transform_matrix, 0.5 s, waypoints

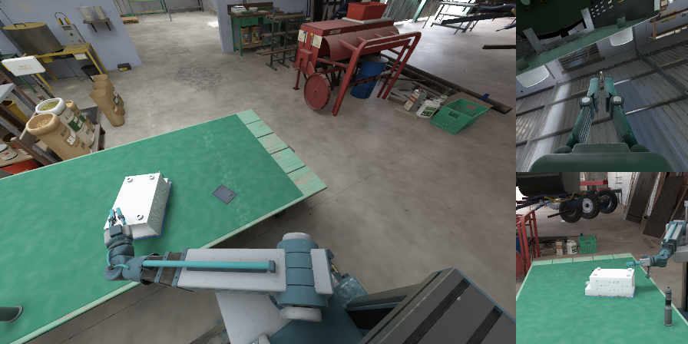R 558 471 196, 100 9 0, -9 96 27, 6. Base. Head -28 50. Camera 23 133 806, 57 -31 -76, -47 -88 0
matrix: -0.024 -0.090 0.996 0.558 0.266 0.959 0.093 0.471 -0.964 0.268 0.001 0.196; gripper: 0.006
base: 0.000 0.000 0.000
head: -0.493 0.865

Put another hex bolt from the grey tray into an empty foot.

matrix: 0.065 -0.275 0.959 0.563 0.031 0.961 0.274 0.507 -0.997 0.012 0.071 0.179; gripper: 0.000
